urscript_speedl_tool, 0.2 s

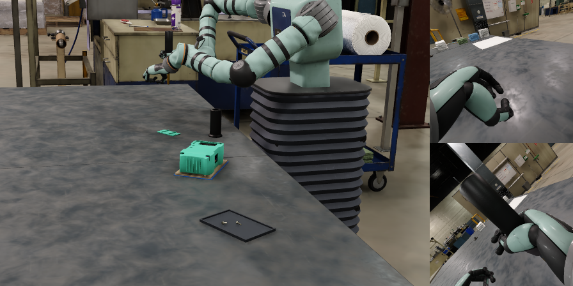R -195 340 2423, -49 -3 -87, -87 3 49, 0, tips 12 49 97, 19 38 102, 3 26 98. L -217 433 2323, -12 81 57, 99 10 7, 5, tips 15 -26 90, 15 -52 92, 5 -36 62. Base. Camera 566, 1 27 96, 100 -3 0

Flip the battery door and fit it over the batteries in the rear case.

speedl(in_tool([0.000, 0.000, 0.000, 0.00, 0.00, 0.00]), a=5) # right
rq_move(255) # right
set_thumb([0.000, 0.000, 0.000]) # right
set_index([0.000, 0.000, 0.000]) # right
set_middle([0.000, 0.000, 0.000]) # right
speedl(in_tool([0.000, 0.000, 0.000, 0.00, 0.00, 0.00]), a=5) # left
rq_move(238) # left
set_thumb([0.000, 0.000, 0.000]) # left
set_index([0.000, 0.000, 0.000]) # left
set_middle([0.000, 0.000, 0.000]) # left
set_base([-0.001, -0.023, 0.00])
